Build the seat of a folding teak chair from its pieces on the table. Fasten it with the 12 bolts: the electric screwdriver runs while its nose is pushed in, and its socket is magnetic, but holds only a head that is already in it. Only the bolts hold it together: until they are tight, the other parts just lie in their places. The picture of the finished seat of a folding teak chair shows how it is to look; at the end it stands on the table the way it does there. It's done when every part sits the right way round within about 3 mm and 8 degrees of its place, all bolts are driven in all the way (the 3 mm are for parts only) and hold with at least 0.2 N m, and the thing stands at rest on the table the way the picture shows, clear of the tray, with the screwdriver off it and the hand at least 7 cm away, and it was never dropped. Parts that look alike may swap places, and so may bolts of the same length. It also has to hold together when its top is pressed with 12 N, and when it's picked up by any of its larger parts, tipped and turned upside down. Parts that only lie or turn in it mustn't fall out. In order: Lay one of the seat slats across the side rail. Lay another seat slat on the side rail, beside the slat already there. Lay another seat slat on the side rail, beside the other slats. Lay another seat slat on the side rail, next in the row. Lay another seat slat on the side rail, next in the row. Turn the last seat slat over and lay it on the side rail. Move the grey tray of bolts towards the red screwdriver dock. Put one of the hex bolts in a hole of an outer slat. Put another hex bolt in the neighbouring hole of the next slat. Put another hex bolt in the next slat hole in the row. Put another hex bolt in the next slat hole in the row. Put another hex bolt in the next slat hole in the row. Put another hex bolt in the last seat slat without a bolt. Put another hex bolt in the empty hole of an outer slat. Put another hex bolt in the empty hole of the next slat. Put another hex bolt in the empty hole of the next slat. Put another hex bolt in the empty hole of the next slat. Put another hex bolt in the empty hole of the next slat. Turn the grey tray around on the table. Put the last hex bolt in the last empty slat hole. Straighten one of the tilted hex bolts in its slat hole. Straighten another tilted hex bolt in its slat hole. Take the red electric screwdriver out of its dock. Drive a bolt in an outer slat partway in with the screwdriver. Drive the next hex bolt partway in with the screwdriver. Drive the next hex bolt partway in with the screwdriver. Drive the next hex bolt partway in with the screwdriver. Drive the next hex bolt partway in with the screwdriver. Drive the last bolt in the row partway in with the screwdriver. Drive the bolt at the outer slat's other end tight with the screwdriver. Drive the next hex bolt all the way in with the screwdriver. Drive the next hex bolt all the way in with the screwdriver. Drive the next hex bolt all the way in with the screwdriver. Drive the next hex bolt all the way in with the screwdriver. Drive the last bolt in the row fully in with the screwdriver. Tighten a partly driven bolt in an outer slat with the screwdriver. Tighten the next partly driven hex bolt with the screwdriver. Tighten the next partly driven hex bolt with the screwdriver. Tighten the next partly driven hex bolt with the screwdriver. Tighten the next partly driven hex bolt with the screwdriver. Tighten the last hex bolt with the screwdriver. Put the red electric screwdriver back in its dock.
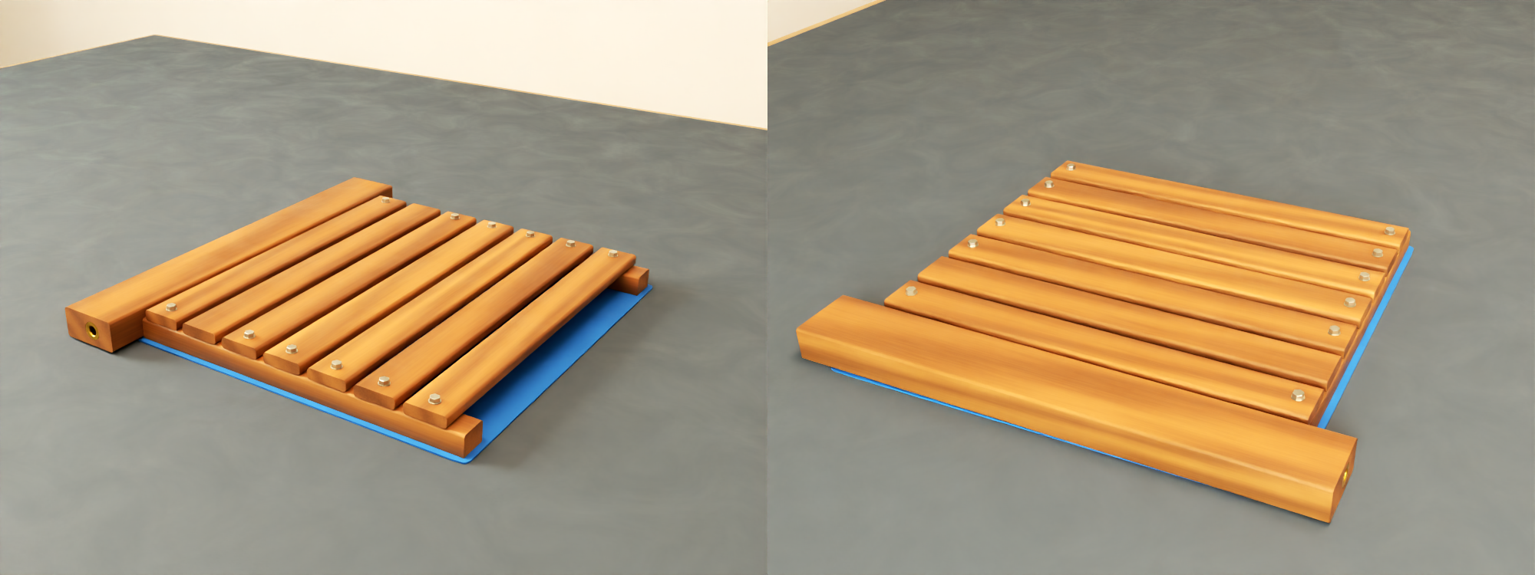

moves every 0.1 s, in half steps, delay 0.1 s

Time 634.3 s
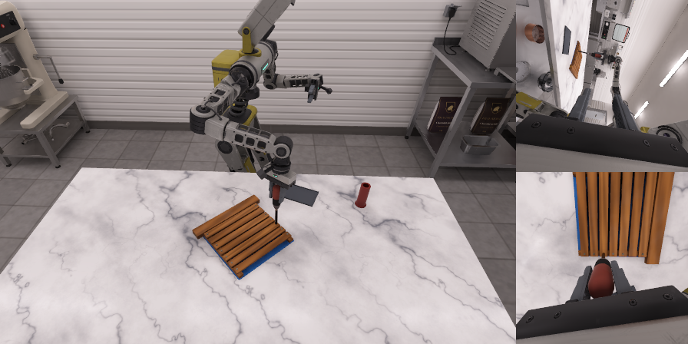C540 R516703451492599488422501563032e453635480 L567685613467499406500400501040e521699696

hold
R500508500
hold
hold
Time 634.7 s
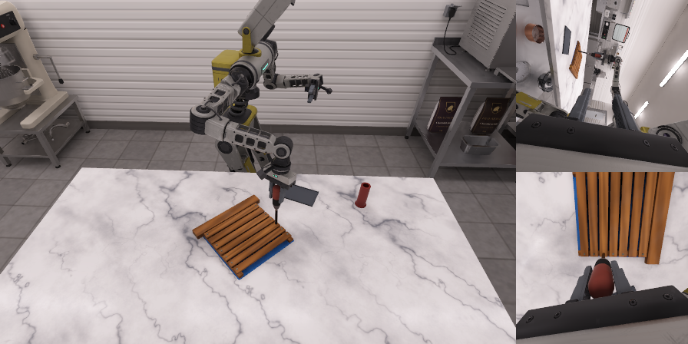C540 R516703450492599489422501563032e453635480 L567685613467499406500400501040e521699696

R497510501
hold
hold
R500510500
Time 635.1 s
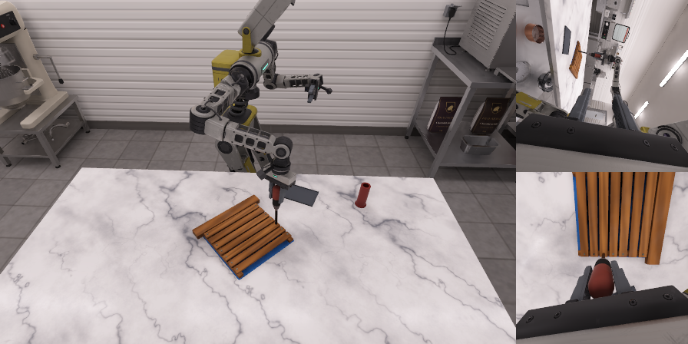C540 R516703451492599488422501563032e453635480 L567685613467499406500400501040e521699696

hold
hold
hold
hold
